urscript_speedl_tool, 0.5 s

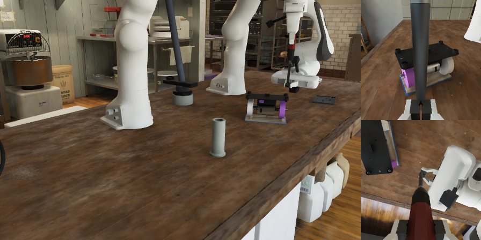R 456 92 1352, 1 100 1, 36 -1 93, 27. L 464 278 1362, -64 18 -75, -76 0 65, 2. Camera 396, 0 30 95, 100 0 0

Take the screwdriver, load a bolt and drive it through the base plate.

speedl(in_tool([0.000, 0.000, 0.000, 0.00, 0.00, 0.00]), a=5) # right
rq_move(255) # right
speedl(in_tool([-0.001, -0.001, 0.000, 0.00, 0.00, 0.00]), a=5) # left
rq_move(220) # left
